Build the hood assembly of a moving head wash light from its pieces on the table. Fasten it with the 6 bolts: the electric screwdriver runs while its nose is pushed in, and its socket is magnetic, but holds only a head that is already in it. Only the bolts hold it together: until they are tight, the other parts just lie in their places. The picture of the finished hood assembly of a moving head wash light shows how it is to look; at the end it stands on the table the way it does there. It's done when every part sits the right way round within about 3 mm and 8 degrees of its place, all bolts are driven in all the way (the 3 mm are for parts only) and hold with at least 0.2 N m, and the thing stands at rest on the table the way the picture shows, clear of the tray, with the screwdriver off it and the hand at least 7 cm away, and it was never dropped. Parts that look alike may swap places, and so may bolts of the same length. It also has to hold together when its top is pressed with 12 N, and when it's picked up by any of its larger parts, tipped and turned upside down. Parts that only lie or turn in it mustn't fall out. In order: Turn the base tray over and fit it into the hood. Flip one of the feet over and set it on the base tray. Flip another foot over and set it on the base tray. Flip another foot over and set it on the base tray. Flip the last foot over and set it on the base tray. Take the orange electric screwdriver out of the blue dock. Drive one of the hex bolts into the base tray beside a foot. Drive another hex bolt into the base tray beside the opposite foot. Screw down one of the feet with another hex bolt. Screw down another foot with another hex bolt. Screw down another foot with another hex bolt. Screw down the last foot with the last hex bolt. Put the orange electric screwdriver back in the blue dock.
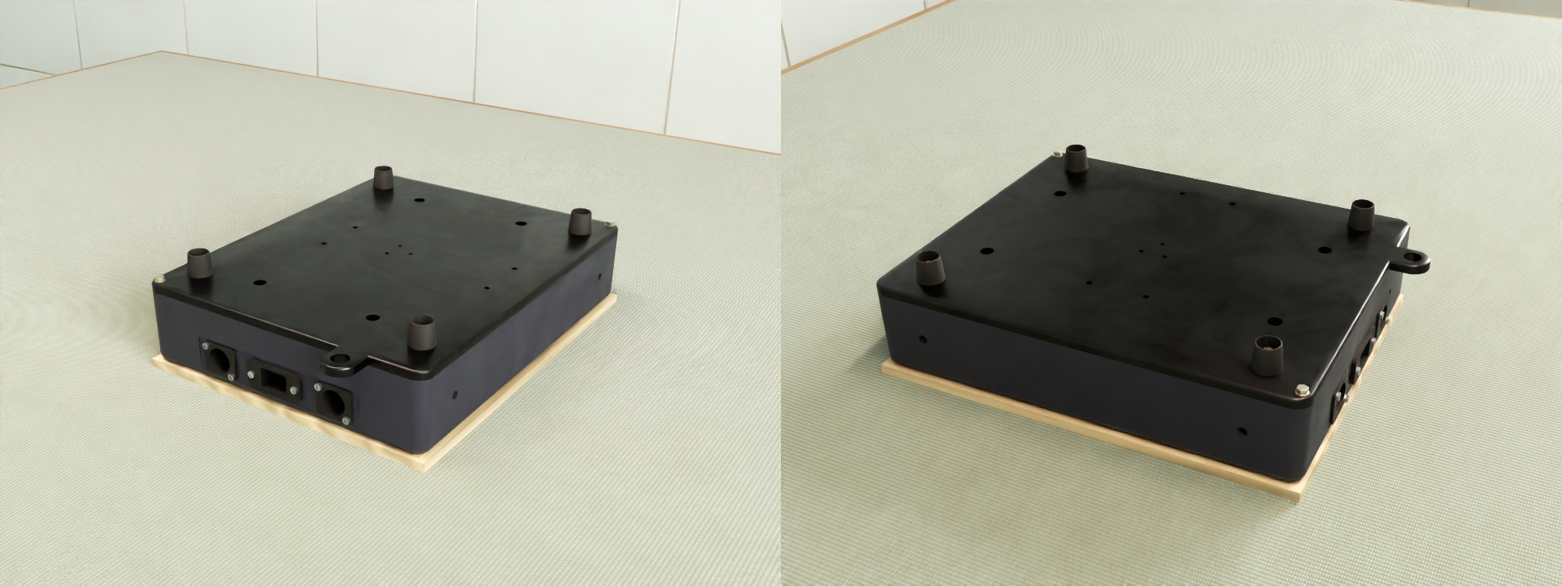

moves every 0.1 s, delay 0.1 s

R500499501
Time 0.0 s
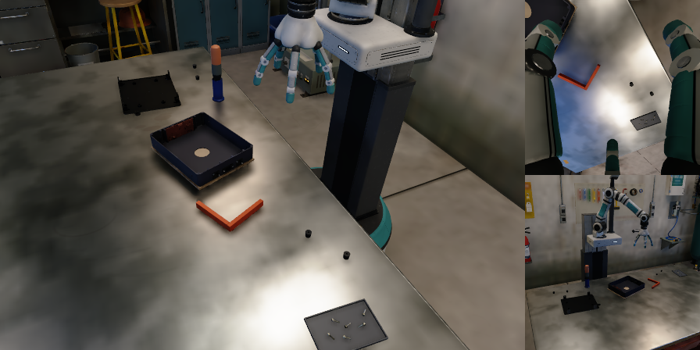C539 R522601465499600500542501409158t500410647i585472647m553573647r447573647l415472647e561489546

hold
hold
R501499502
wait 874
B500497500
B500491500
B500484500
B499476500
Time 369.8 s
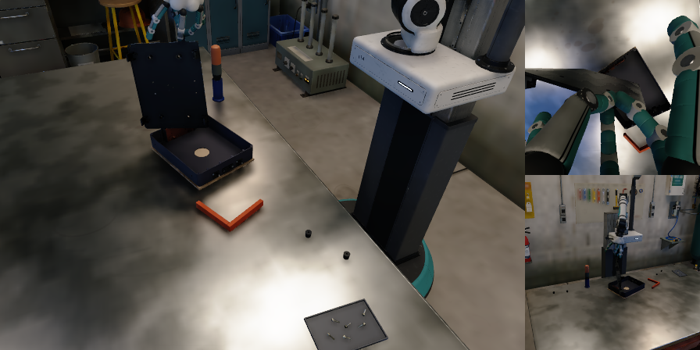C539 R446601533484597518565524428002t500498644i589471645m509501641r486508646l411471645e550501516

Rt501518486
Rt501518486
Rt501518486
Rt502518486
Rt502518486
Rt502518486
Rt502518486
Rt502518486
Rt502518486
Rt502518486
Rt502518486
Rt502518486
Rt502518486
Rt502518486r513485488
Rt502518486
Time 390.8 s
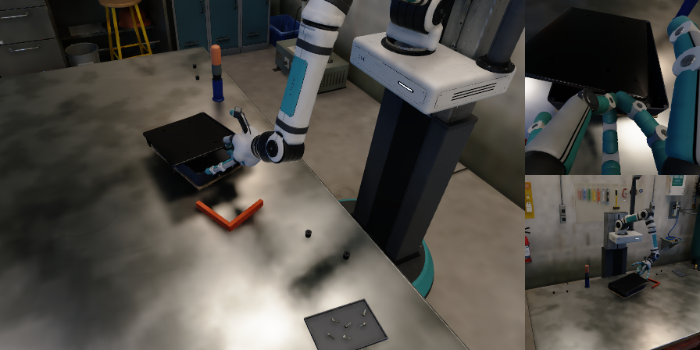C539 R481659476444548567575564516001t500500643i589471645m510502642r488510647l411471645e543533459

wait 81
R501499502
R503501503500499501500
R505504505500499502500
R507506506500499503500
R507507507500498503500
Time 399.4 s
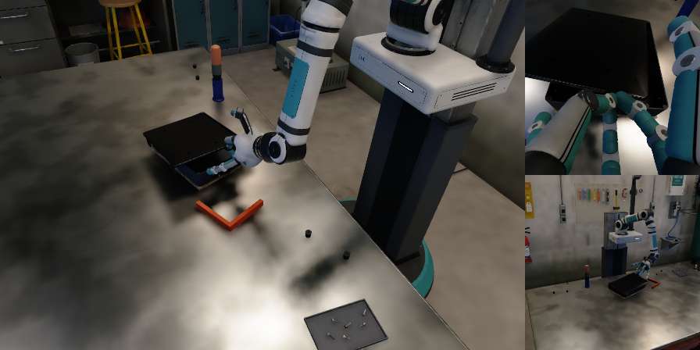C539 R482660477443547567574565517001t500500643i589471645m510502642r488510647l411471645e543534458

R507507508500498503500
R507506508500498503500
R505506506500499503500
R504507505500499503500
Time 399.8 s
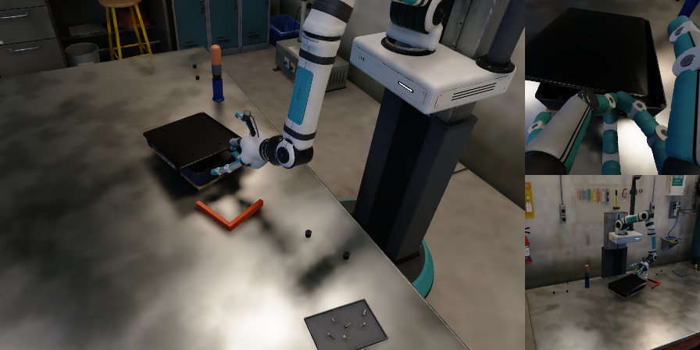C539 R484663479438544565570569520001t500500643i589471645m510502642r488510647l411471645e542537457

R503508503501500503500
R502508502501501503500
R501508501501501503500
R501507501501501503500
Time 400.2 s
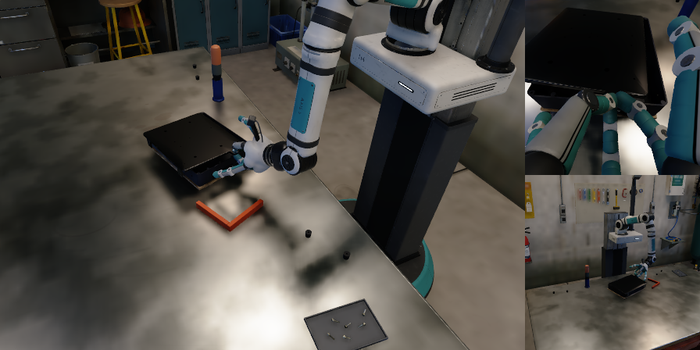C539 R485666480437541566567571521001t500500643i589471645m510502642r488511647l411471645e542542455

R501506501501501503500
R501505501501501502500
R501504501
R501504501500501501500
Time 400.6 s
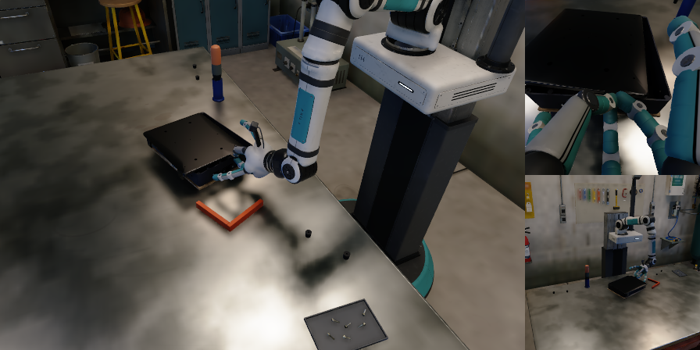C539 R485670480436537568565573521001t500500643i589471645m510502642r489511647l411471645e541547453

R501503501500501502500
R500502502
R500501502
hold
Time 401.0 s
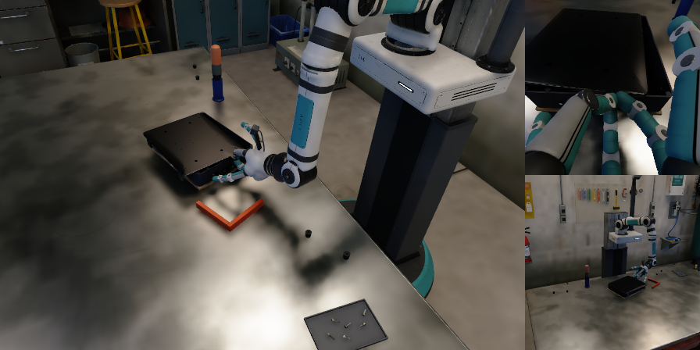C539 R485671480436535568563575521001t500500643i589471645m510502642r489511647l411471645e541549452

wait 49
R501499500
R502499499
R503499498
R504499498
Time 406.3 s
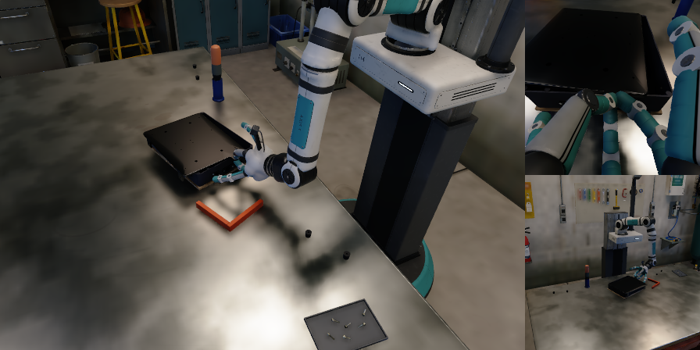C539 R486671480436535569563575521001t500500643i589471645m510502642r489511647l411471645e541549452

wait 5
Rt500514489m490493493r513484487
Rt500507495m495497497r506493495
Rt500499500m499500500r500501500
R501499499m500501500
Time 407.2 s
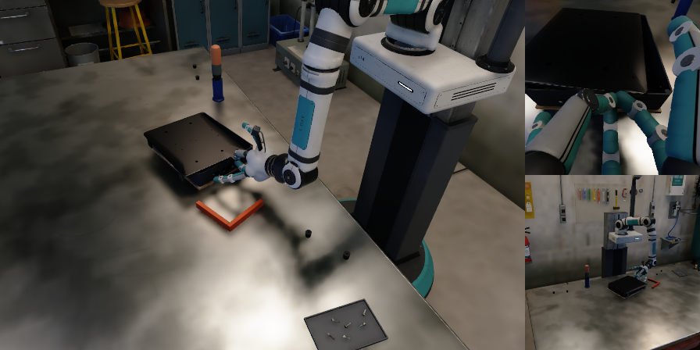C539 R486671479436535569563574521001t500499643i589471645m510501642r488511647l411471645e541549452

Rr500500499
Rt500500499m499502500r500500499
Rt500499499m500503500r499501499
Rt500494500i504499498m502507501r497504499l496499498
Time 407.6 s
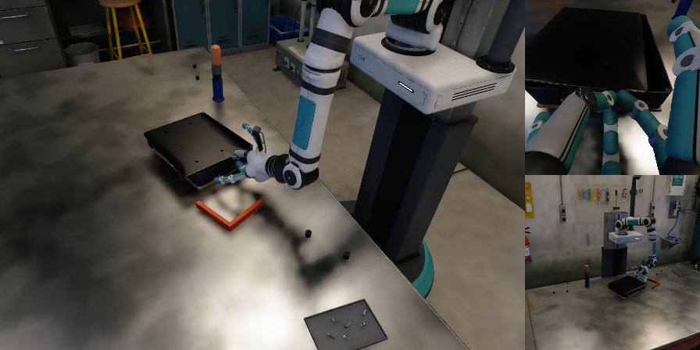C539 R486671479436535568563574521006t500496644i589471645m512502642r487513647l411471645e541549451

Rt500485502i514495492m505512503r496507500l487496493
Rt500484503i516495491m503515504r497507500l484495490
Rt500488502i515495490r499504500l486495491
Rt500494501i510496492m500506502r501501500l489496491
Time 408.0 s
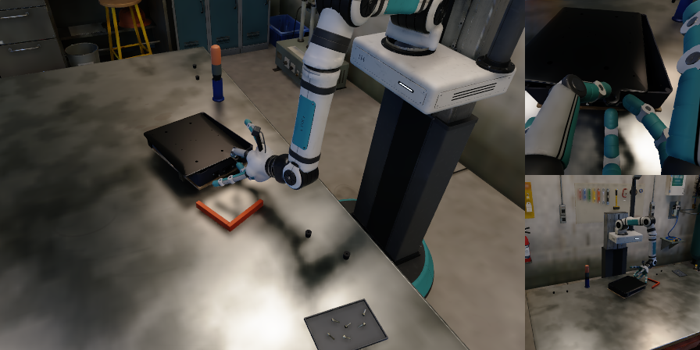C539 R486671479436535568563574521027t500482646i603467637m515515645r484519647l398467638e541549451

Ri507498494m499502501r502499500l492497494
hold
Rt500499500i503499498
Rl499500499
hold
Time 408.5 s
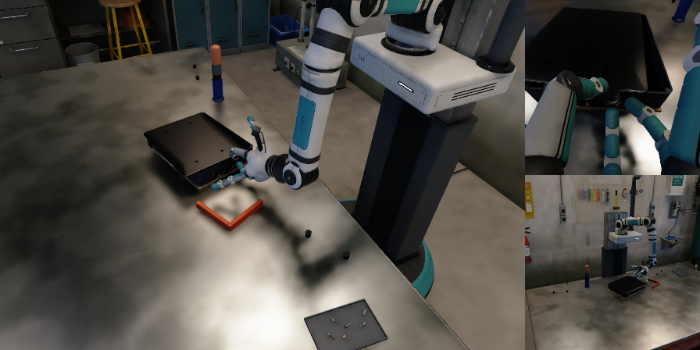C539 R486671479436535568563574521030t500477646i613464629m514519646r486519646l389464631e541549452

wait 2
R503500498
R506500494t500499500r500501500
R509499490497501502500
R509497488494504505500
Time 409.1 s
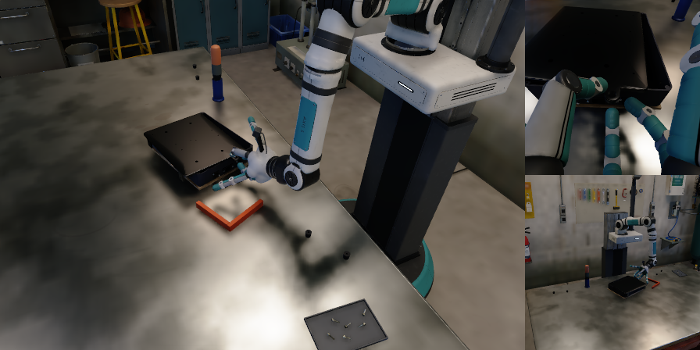C539 R488672477436535568563575520031t500477646i612464630m514519646r486519646l389464631e543549450

R506495490491506507500
R503494494489508509500
R501494497488510511500
R500494497487510511500
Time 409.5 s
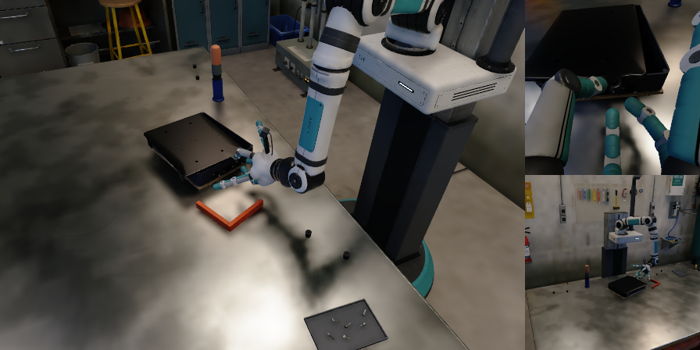C539 R490670473438538569557582506031t500476646i612464630m514519646r486519646l389464631e545547449

R500494497488510511500
R501493497488510511500
R501493496488510511500
R501494497489510510500
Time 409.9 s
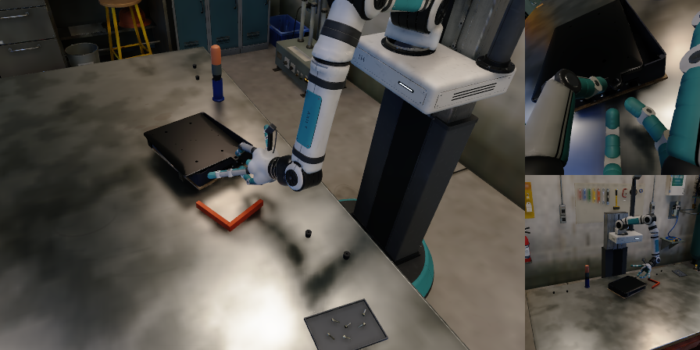C539 R490668471443541571540590480031t500476646i612464630m514519646r486519646l389464631e546544449

R501495498491508509500
R501496499493506507500
R501497500496504504500
hold
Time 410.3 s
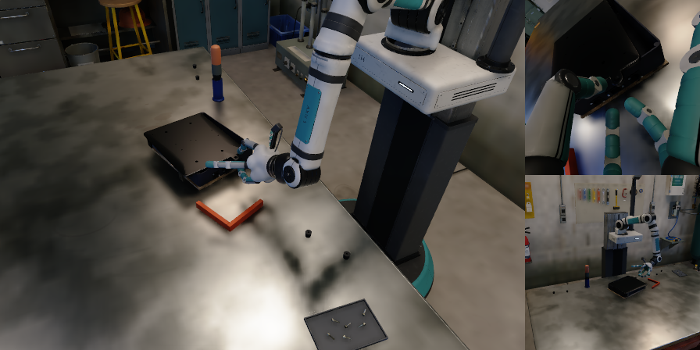C539 R491666470445543572527590466031t500476646i612464630m514519646r486519646l389464631e547542450

hold
hold
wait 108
R500500501500499500500t500501500m499499500r501499500
R499503504501496501500t500502500
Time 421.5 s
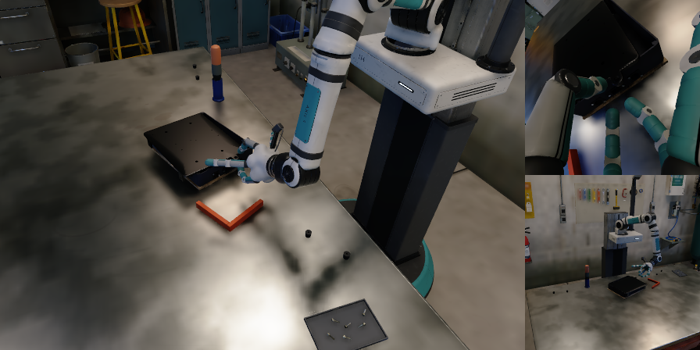C539 R491666470446543572526590465031t500476646i612464630m514519646r486519646l389464631e547542450

R498507508503493502500t500506498i500500499m497496498r503496498l499500499
R498510512504490504500t500513493i498501502m493490494r507490494l502501502
R497512514505488505500t500519488i495502504m489485490r511485490l505501504
R497511514505489505500t500514492i494502505m491488493r508488493l506502505
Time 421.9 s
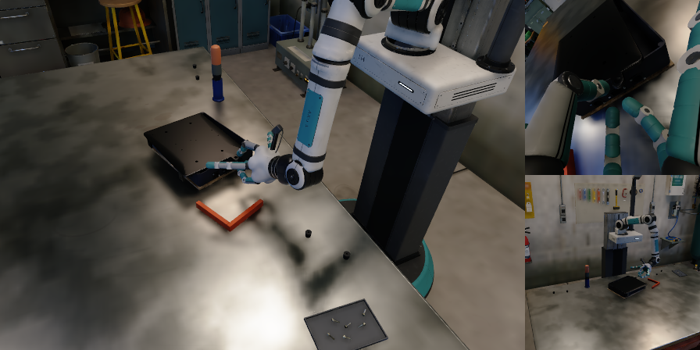C539 R490669472438539568526592471019t500483644i609464632m511514644r489515644l390464632e546545449

R496508512504492504500t500506498i494502505m496494497r504494497l507502505
R496505510502495503500t500500501i494502505m497499499r503498499l506502505
R496503509t500486509i507498494m505510506r495510506l492497493
R496502508i507498494r495510506l491497492
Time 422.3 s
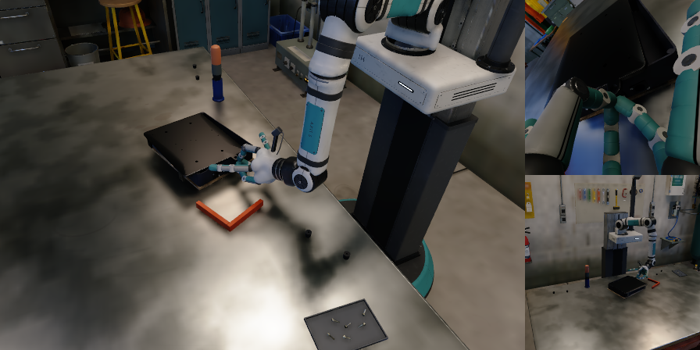C539 R487673477428531562524595479001t500493639i603467638m507506640r493507641l397467638e542552450

R496502508t500490505l491497492
R496501508t500497501i504499497
R496500507i504498497m501502501
Rt500499501m501501501
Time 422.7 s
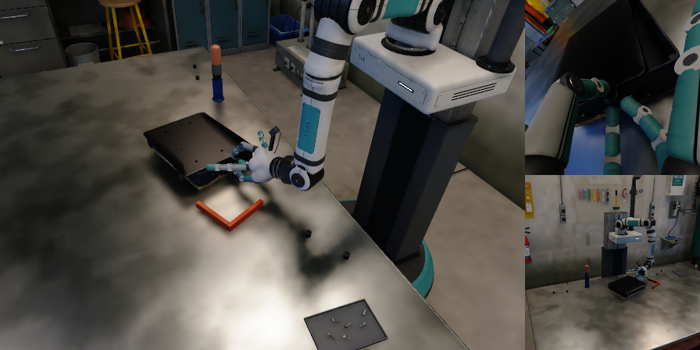C539 R485674480428531562523595479022t500481646i609465633m511515646r489516646l387463629e540553452

R499500502i503499497
hold
Ri503499497
hold
R501499501t500504500i502499498m498497500r501498501
Rt500505500m497496500r502497501
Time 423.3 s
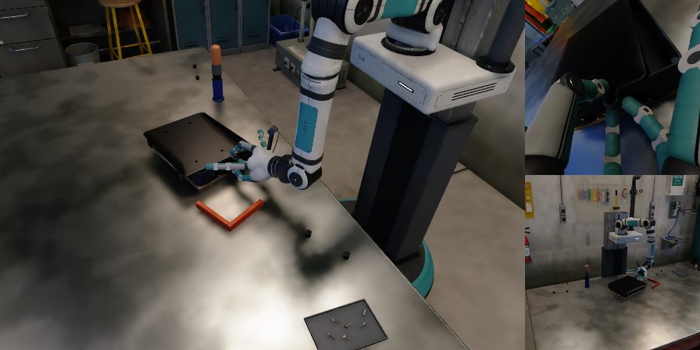C539 R485674481428531562523595479023t500480647i611464631m512516647r489516646l387463629e540553452

Rt500501500m499499500r500499500
Rt500505498i501500499m497496498r503496498l502501502
Rt500508496i497501502m496494496r505494496l505502504
Rt500511494i494502505m494492495r506492495l506502505
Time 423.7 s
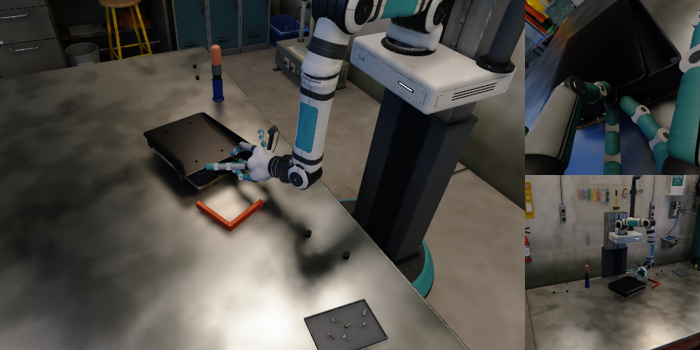C539 R485674481428531562523595479016t500484646i611464631m510513646r490514647l387463629e540553452

Ri493502505l506502505
Ri496502503l506502505
Rt500505497i498501501l506502505
Rl506502504
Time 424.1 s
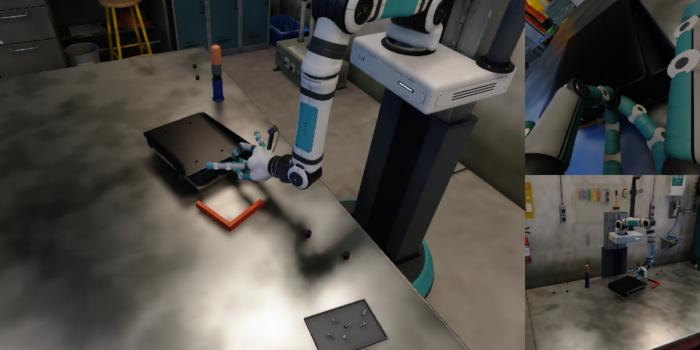C539 R485674481428531562523595479005t500490644i600467640m507509644r493509644l395466635e540553452

Ri502499499l506502504
Rl506502504
Rl507502504
hold
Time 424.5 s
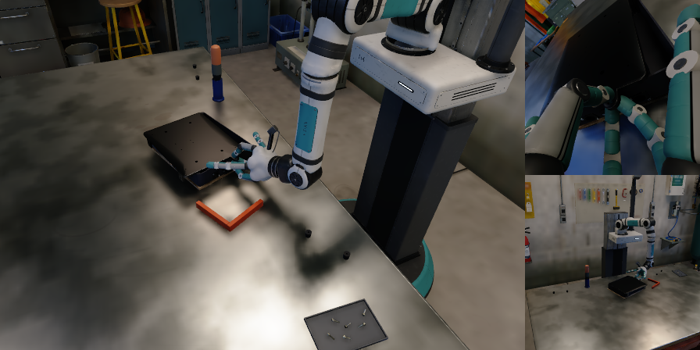C539 R485674481428531562523595479005t500490644i599468641m507509644r493509644l402468641e540553452

Rl504501502
Rl504501502
Ri499500500l504501502
hold
Ri498501501l502501501
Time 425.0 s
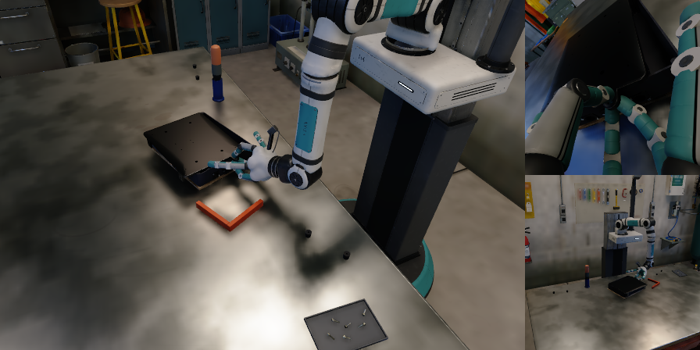C539 R485674481428531562523595479005t500490644i599468640m507509644r493509644l410470645e540553452

Ri495502503
Ri495502503
hold
Ri497501501
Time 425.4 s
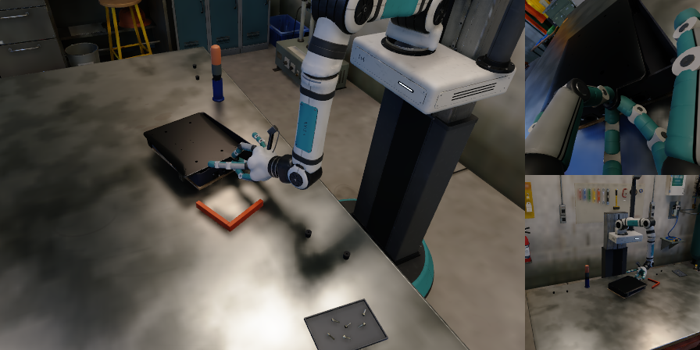C539 R485674481428531562523595479005t500490644i592470644m507509644r493509644l411471645e540553452

Ri497501501
Rt500505498i497501501
Ri497501501
hold
Rm497496498r503496498
hold
Rt500506497
Rm496496497
Rr504496497
hold
Rm496495497
hold
hold
Rr504495497
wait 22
Rt500509495i501499500m494493495r505493495l499500499
R500498502t500516489i502499499m491488490r509488490
R501496502t500517488i501500500m490487489r510486489
R501494502499500499500
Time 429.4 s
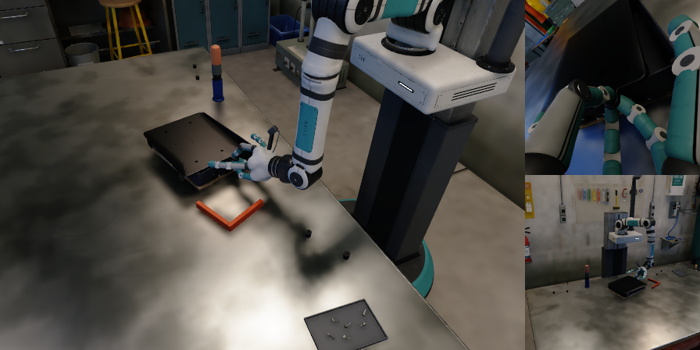C539 R485673481428531562523595479003t500491644i590470644m506508644r494508644l410471645e540553452

R500491502498500499500t500516490i499500501r510486489
R500487502497500498500t500515490m490486489l501500501
R500482501496500498500i499500500
R499478503496500498500r510486488
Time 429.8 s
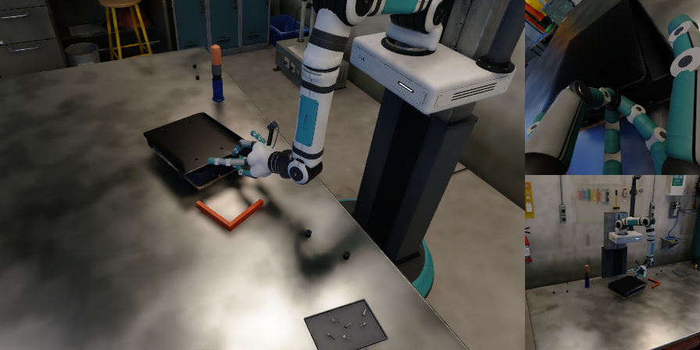C539 R485670481428535561526594477003t500492644i590471645m506508644r494508644l410471645e541545454

R498476504495500497500
R498474505494500496500
R497472506493500496500
R496471508493501496500
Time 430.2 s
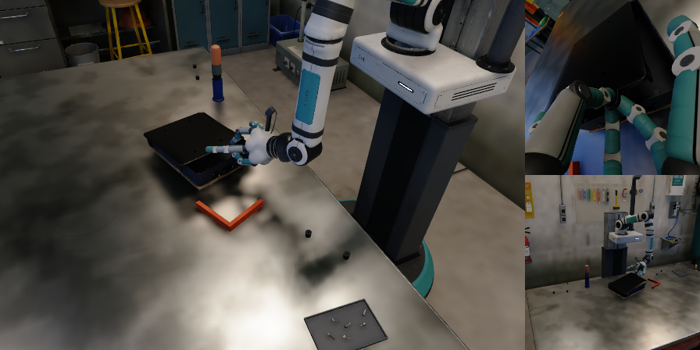C539 R484660482430543557530590470002t500492644i589471645m506508644r494508644l411471645e543531461

R494470510493501496500
R493469511493501496500
R492469511493500496500
R492469512492500496500
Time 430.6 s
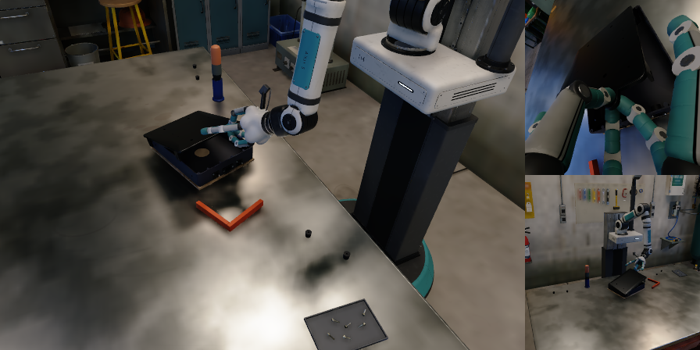C539 R482649485433551554534586461002t500492644i589471645m506507644r494508644l411471645e546519469

R492469513492501496500
R491470514493501495500
R491472514493501495500
R490472515492501496500
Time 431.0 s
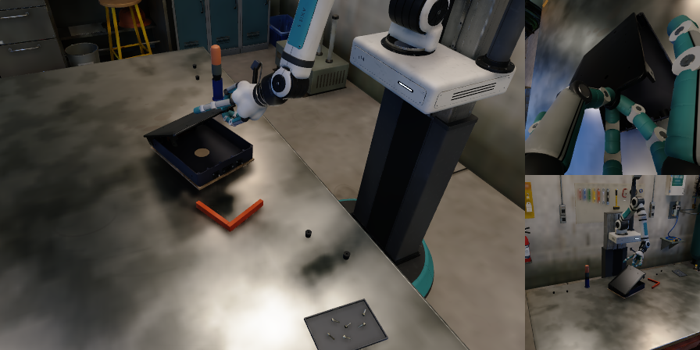C539 R478637490437561548540578452002t500491644i589471645m506507644r494508644l411471645e552505482

R488473515492501496500m490488490
R487473516492500495500
R487474517492500494500r509486489
R486475518492501494500
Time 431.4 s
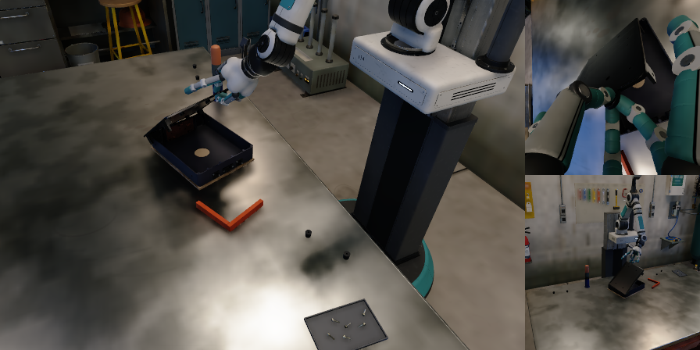C539 R472627497442570541545570444002t500491644i589471645m506507644r494508644l411471645e559497493

R486476519492501494500
R485476520491501494500
R485476520491501494500t500516489
R484478519491500494500
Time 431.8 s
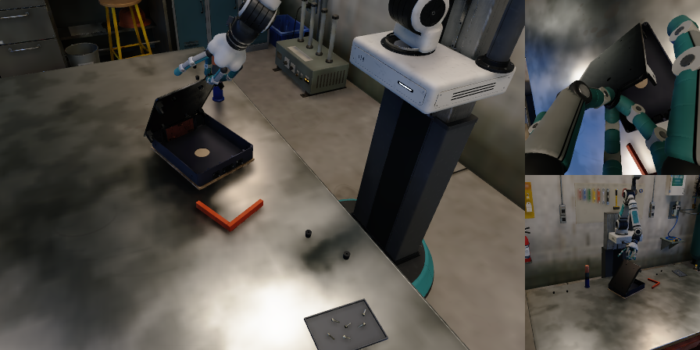C539 R466617504450580533550558435002t500491644i589471645m506507644r494507643l411471645e564492502

R482480519491500494500
R482481518492500493500
R482482517492500493500
R481482516492501494500m490489490
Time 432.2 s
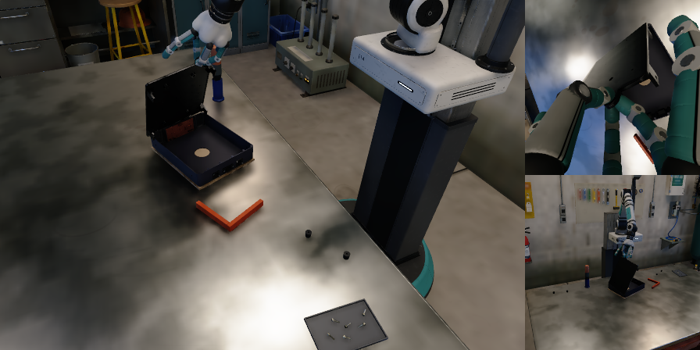C539 R457609513459589521555542428002t500491644i589471645m506507644r494507643l411471645e563492509

R480483516493501494500
R479483514493500494500
R479484512493500495500
R478485510494500495500t500517488
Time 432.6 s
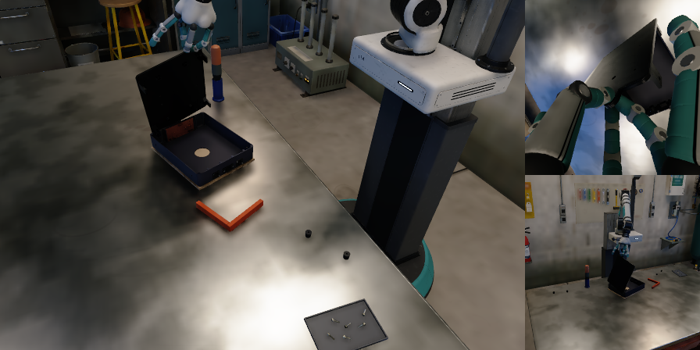C539 R448603519468594512558529424002t500491645i589471645m506506643r494507643l411471645e557496512

R478487508495500495500m490489491
R478487506496500495500
R479487505496500496500
R480487503496501496500
